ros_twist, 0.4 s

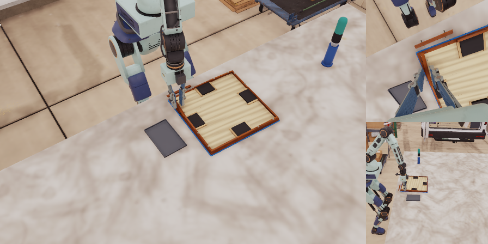R 399 -127 39, 7 -1 -100, 15 99 0, 20. Base. Camera 1214 -636 1099, -53 34 -78, 56 83 -1

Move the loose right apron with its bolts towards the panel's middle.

twist: {linear: {x: -0.001, y: 0.001, z: -0.008}, angular: {x: 0.00, y: -0.01, z: 0.00}}
gripper: {position: 0.017}
cmd_vel: {linear: {x: 0.000, y: 0.000}, angular: {z: 0.000}}
